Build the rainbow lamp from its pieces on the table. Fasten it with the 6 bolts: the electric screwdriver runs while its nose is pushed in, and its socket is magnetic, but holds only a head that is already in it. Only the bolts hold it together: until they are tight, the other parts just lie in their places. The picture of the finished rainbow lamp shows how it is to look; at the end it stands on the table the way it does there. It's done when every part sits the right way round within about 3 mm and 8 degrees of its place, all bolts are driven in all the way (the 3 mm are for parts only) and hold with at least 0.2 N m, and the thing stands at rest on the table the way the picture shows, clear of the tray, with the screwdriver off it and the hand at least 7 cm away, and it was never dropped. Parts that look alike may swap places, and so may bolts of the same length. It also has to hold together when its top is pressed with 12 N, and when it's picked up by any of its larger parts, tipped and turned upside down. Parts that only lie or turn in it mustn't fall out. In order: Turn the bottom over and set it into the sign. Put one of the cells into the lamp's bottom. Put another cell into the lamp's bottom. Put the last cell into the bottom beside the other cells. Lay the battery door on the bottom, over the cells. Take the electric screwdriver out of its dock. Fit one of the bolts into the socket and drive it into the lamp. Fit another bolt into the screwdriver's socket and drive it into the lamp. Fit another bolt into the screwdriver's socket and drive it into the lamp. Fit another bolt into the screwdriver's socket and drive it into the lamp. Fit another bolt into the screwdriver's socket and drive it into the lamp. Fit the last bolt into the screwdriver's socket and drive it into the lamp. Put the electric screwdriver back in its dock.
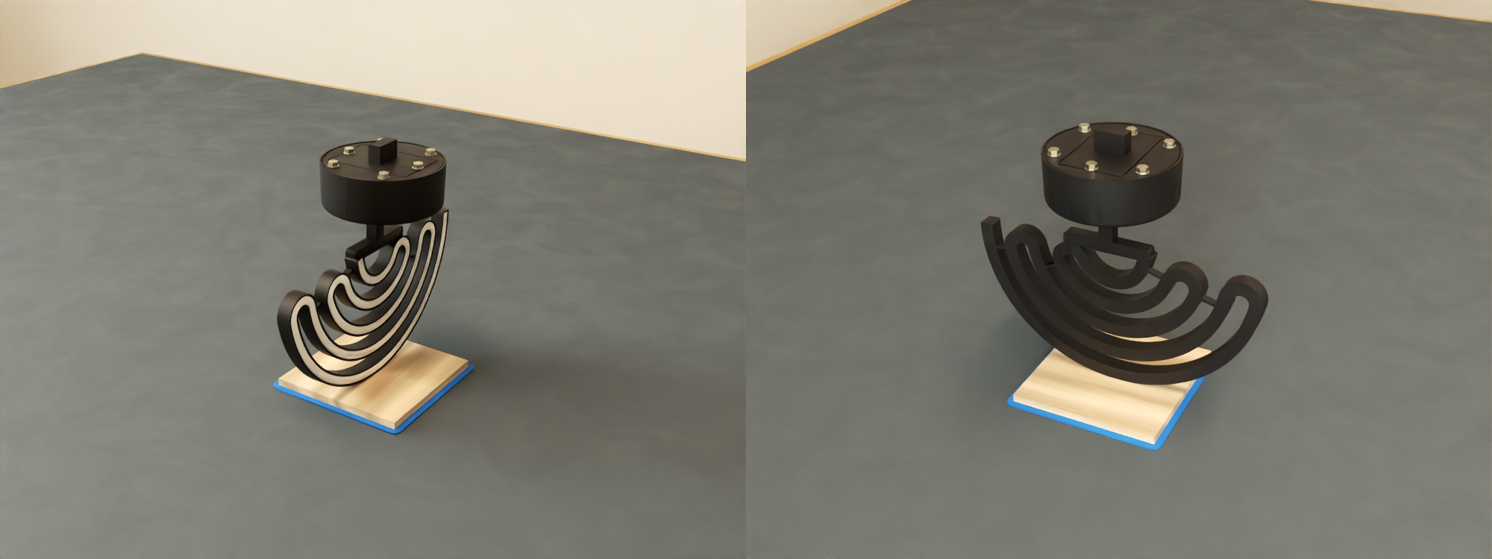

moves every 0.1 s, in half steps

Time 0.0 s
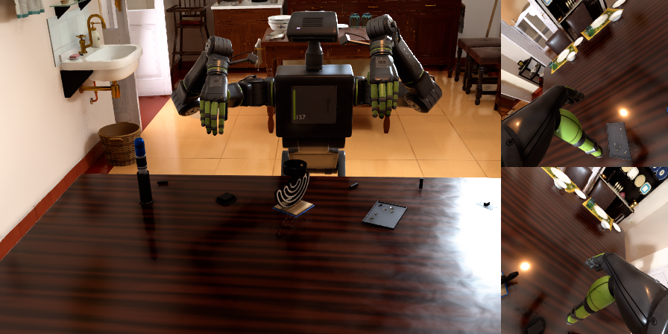C523 R474631632500600501490501401096t515488623i521606624m504606625r487607622l472604602e441632701 L582618621500600500510500599096t515512623i521394624m504394625r487393622l472396602e629626669

R500498503 L500498503
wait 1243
R502492501 L502494501
R502484501 L502484501
R503474502e500476500 L502474504e500476500
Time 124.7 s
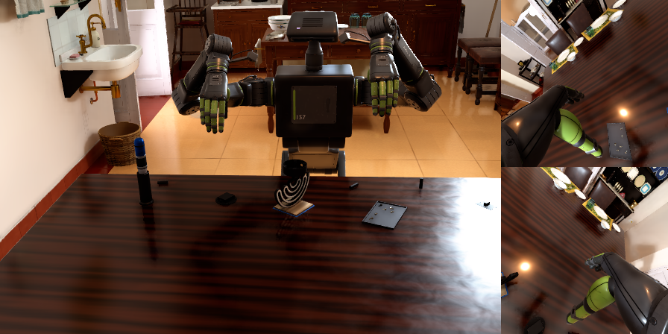C523 R474629632500600501490501401096t515488623i521606624m504606625r487607622l472604602e442631701 L582616620500600500510500599096t515512623i521394624m504394625r487393622l472396602e629624670

R502462504e497462500 L502464504e506464499
R500452503e497454500 L502454501e504456498
R500448503e498450499 L502448501e501450498
R502440501e498442499 L502442501e501444498
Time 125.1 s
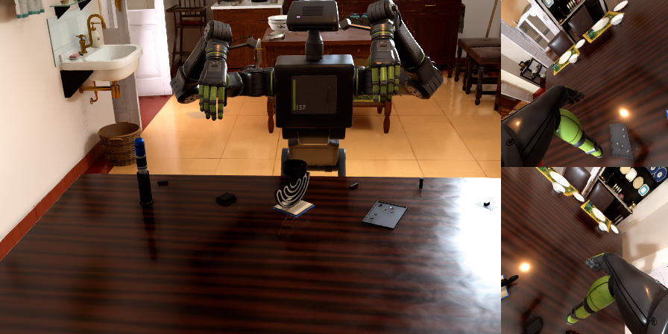C523 R474618632500600501490501401096t515488623i521606624m504606625r487607622l472604602e441621701 L582606620500600500510500599096t515512623i521394624m504394625r487393622l472396602e629615670

R502434501e498436499 L500434503e502436497
R500430503e497432498 L502430504e501432496
R502428504e497430498 L502428504e503432492
R503428502e496430495 L500428503e504430491
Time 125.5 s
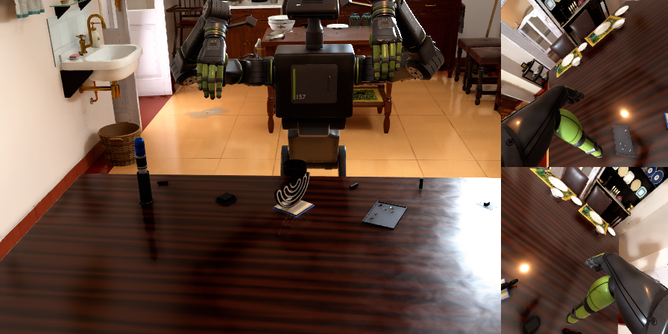C523 R474603632500600501490501401096t515488623i521606624m504606625r487607622l472604602e442606702 L582590621500600500510500599096t515512623i521394624m504394625r487393622l472396602e629600671

R502430501e493432493 L502428501e506430487
R500432503e491434492 L502432501e509434484
R502436504e489438492 L500438503e511440481
R503444502e487446491 L500446503e512446479
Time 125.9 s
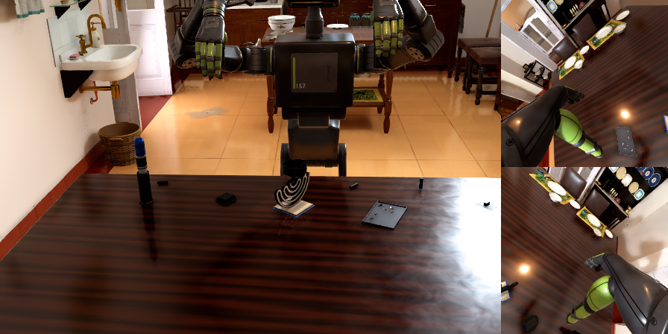C523 R474588632500600500490500401096t515488623i521606624m504606625r487607622l472604602e443591702 L582576620500600500511500599096t515512623i521394624m504394625r487393622l472396602e628585672

R502454501e486454488 L500452503e512454476
R502462501e485464487 L500462503e513462475
R500472503e484474489 L500474503e514474476
R500484503e485484490 L502482501e513484478
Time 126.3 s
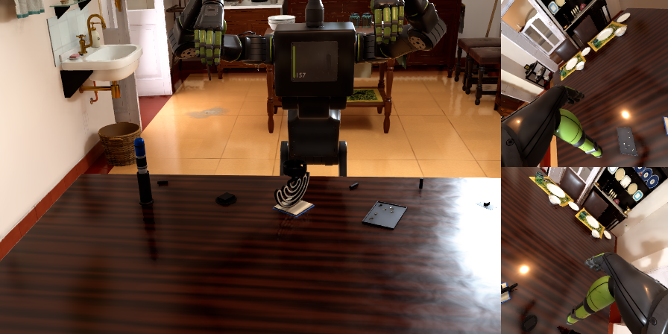C523 R474581632500600500490500401096t515488623i521606624m504606625r487607622l472604602e443583702 L582569621500600500510501599096t515512623i521394624m504394625r487393622l472396602e628577672

Re490494490 Le509494480
Le506500485
Re496500495
hold
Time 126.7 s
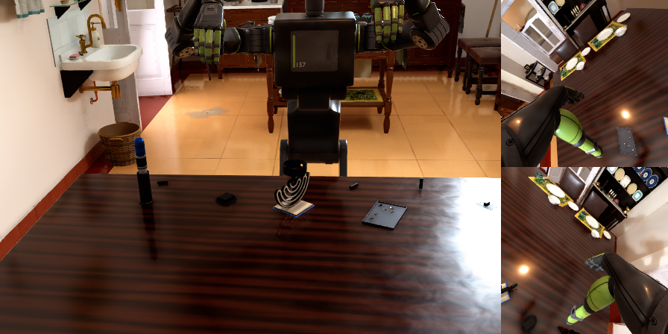C523 R474581631500600501490501401096t515488623i521606624m504606625r487607622l472604602e441582701 L582569620500600500510500599096t515512623i521394624m504394625r487393622l472396602e630576670

hold
hold
L502496504
hold
hold
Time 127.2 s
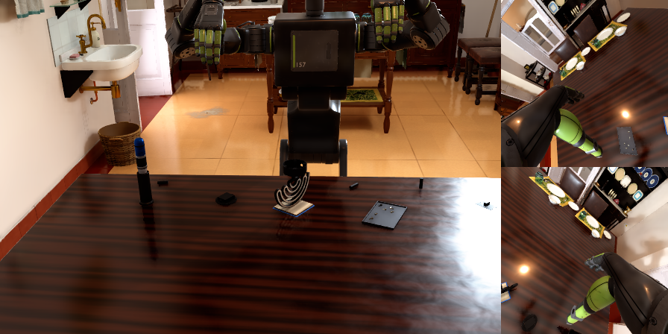C523 R474581632500600501490501401096t515488623i521606624m504606625r487607622l472604602e441583701 L582569621500600500510500599096t515512623i521394624m504394625r487393622l472396602e630576670

hold
hold
hold
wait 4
R503498502
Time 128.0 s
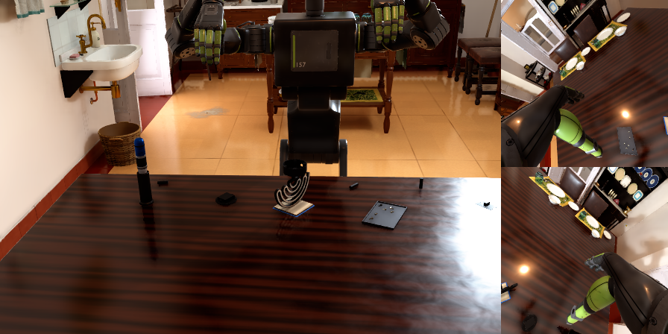C523 R474581632500600501490501401096t515488623i521606624m504606625r487607622l472604602e441582701 L582569620500600500510500599096t515512623i521394624m504394625r487393622l472396602e630576670

R508500503501500496500
R515504503500498490500
R522508503500496486500
R529512503501496481500e496510502
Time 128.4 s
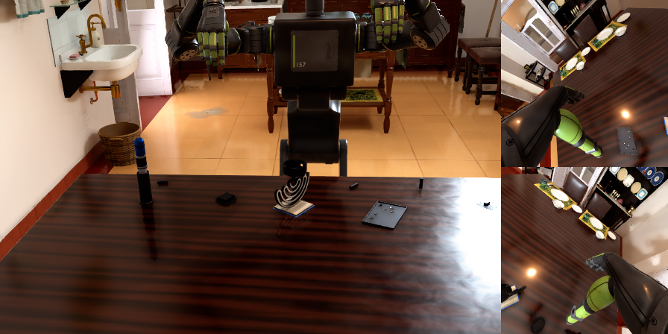C523 R478583632509600501492502400096t515488623i521606624m504606625r487607622l472604602e441584701 L582569620500600500510500599096t515512623i521394624m504394625r487393622l472396602e630576670

R535514505503496475500
R542516510505496469500e492518504
R550514513507498461500
R555510516509498455500e492524509
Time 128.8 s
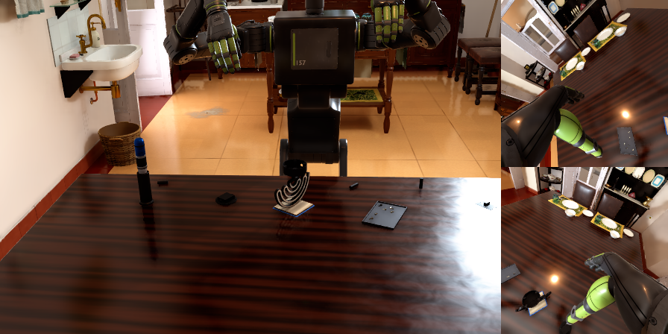C523 R489586633534594506495508400096t515488623i521606624m504606625r487607622l472604602e439588702 L582569620500600500510500599096t515512623i521394624m504394625r487393622l472396602e630575670

R560510520513498450500
R561500525516498445500e490530510
R563490532520500440500
R560486537526502435500e486532517
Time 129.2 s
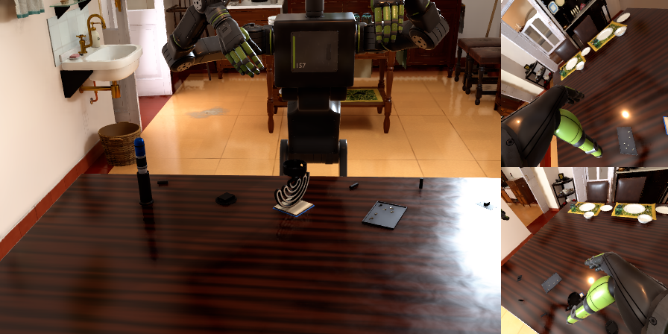C523 R504586640570570517502522402096t515488623i521606624m504606625r487607622l472604602e437594705 L582569621500600500510500599096t515512623i521394624m504394625r487393622l472396602e629576670

R556478539532502432500
R549466541539502430500e488534521
R539456542544502426500
R527444538552504422500e486532527
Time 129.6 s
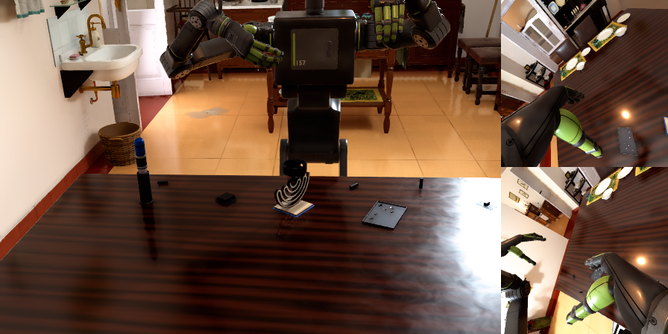C523 R514575649595515529519546413096t515488623i521606624m504606625r487607622l472604602e434602710 L582569620500600500510500599096t515512623i521394624m504394625r487393622l472396602e630575670

R513438534560502420500
R497428525565502421500e488530528
R481424513568500420500
R463422501570500417500e488524528
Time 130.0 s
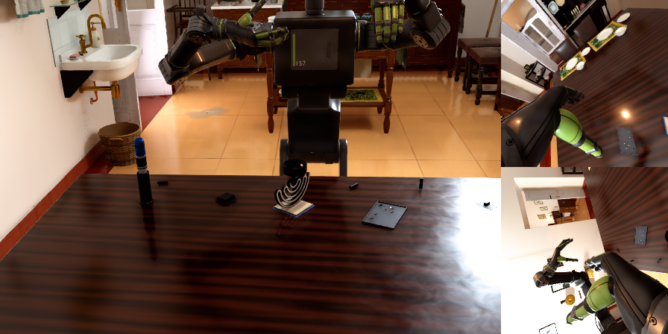C523 R512557652582446517553561441096t515488623i521606624m504606625r487607622l472604602e431609716 L582569621500600500510500599096t515512623i521394624m504394625r487393622l472396602e630576670

R446426487573500417500
R432434472573500417500e491520528
R416444459573502417500
R407464448573502417500e493514524
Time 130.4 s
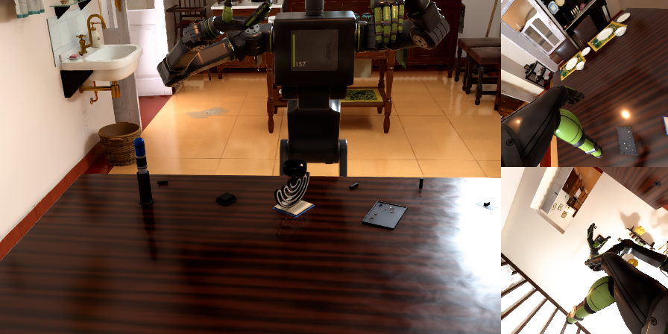C523 R493542643533409473587540471096t515488623i521606624m504606625r487607622l472604602e428613723 L582569620500600500510500599096t515512623i521394624m504394625r487393622l472396602e630576670

R404486443572504418500
R405508441572504421500
R412532444573504427500
R423554449572504431500
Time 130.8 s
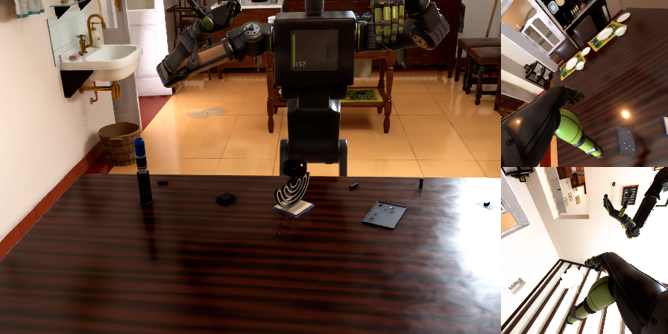C523 R470547628483435426598497479096t515488623i521606624m504606625r487607622l472604602e427615728 L582569620500600500510500599096t515512623i521394624m504394625r487393622l472396602e630576670

R438574459572504435500e496504517
R453588472571502440500e497508515
R469598486572500445500e497506515
R486602500571500450500
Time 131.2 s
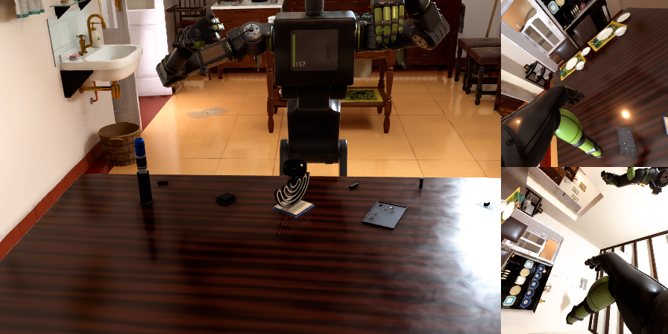C523 R460570621465495406589468468096t515488623i521606624m504606625r487607622l472604602e425615732 L582569620500600500510500599096t515512623i521394624m504394625r487393622l472396602e630576670

R498602513568498455500e496500512
R509600526565496460500e498504510
R516592536563496466500e499502509
R521582546561496469500e498500506
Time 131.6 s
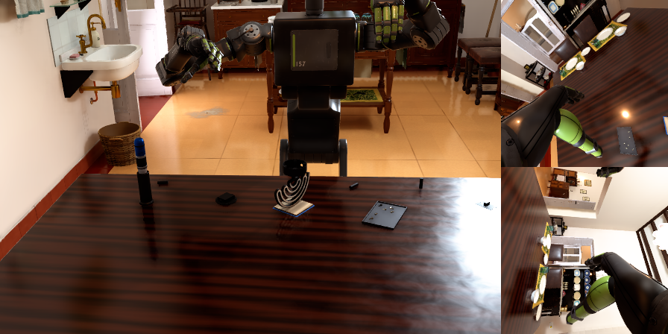C523 R462594627474550417580463453096t515488623i521606624m504606625r487607622l472604602e424616735 L582569620500600500510500599096t515512623i521394624m504394625r487393622l472396602e630576670

R525574552555496473500
R526564554552496478500e498502506
R523554558547494482500
R524546556542494485500e500504503
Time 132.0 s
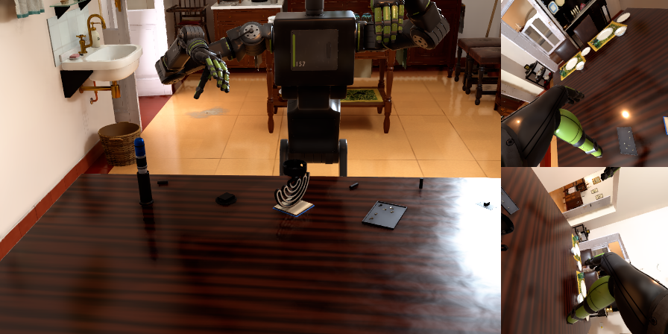C523 R467610640488580441576470443096t515488623i521606624m504606625r487607622l472604602e424615738 L582569620500600500510500599096t515512623i521394624m504394625r487393622l472396602e630576670

R522536552537496489500
R518528547533494491500e501502498
R513520541526496494500
R510514534521498495500
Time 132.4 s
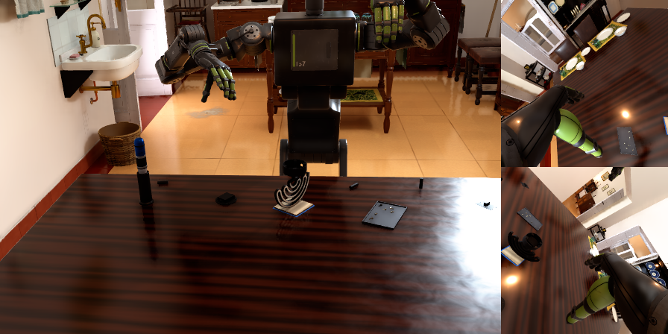C523 R471617651495592461576478439096t515488623i521606624m504606625r487607622l472604602e423615739 L582569620500600500510500599096t515512623i521394624m504394625r487393622l472396602e630576670

R509510526515498496500e501504498
R506504516508498499500
R504500508
hold
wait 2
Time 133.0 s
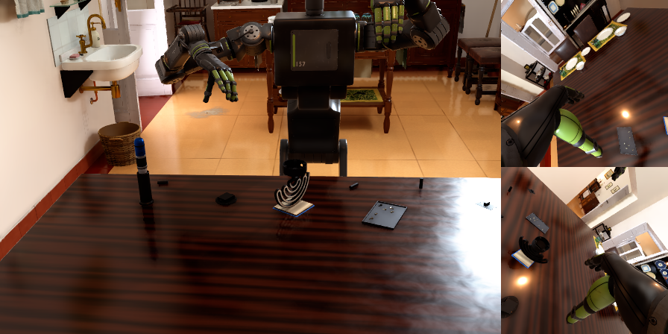C523 R472618654496594466577481439096t515488623i521606624m504606625r487607622l472604602e423615740 L582569620500600500510500599096t515512623i521394624m504394625r487393622l472396602e630576670

hold
hold
R503498502
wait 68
Rr500499500
Ri501500500m501500500r500482501l500494503
Ri502500500r501452490l503467506
Rm502500500r502437461l507440489
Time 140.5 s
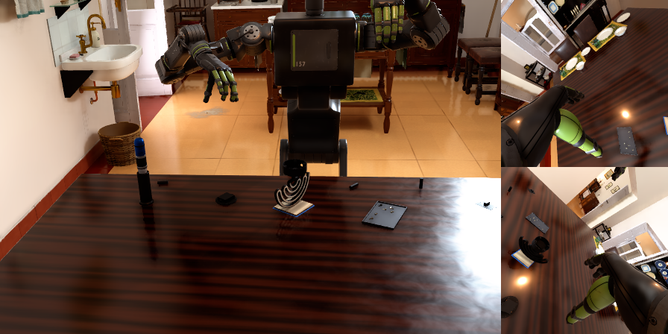C523 R472618654496594466577481439096t515488623i522605624m505606625r488573619l474584609e423615740 L582569620500600500510500599096t515512623i521394624m504394625r487393622l472396602e630576670

Ri502500500r502454449l507442460
Rr501480459l503468455
Rl501494468
Rr501500496l501501490
